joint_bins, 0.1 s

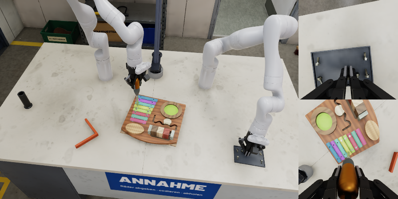R joints 0 23 -59 110 23 60 -19, 313 -77 210, 0 1 -100, 76 -65 -1, 34. L joints -36 46 -18 100 15 28 23, 549 516 30, 18 -4 -98, -19 -98 0, 4. Camera 1191 87 1103, -65 -7 -75, -11 99 0

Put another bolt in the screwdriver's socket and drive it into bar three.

128 128 128 128 128 128 128 0 127 125 127 127 127 132 129 0
